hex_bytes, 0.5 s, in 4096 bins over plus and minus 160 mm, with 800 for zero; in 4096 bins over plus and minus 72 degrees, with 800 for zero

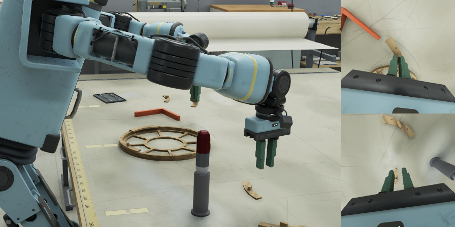R 249 499 1296, 0 100 0, -85 0 -52, 22. L 102 513 1984, 0 100 1, 86 1 -51, 7. Base. Camera 620, 1 28 96, 100 -2 0

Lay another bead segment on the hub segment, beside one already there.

C509559C27F67FF624CDC3B6AE992E7FD805504FFF800800800
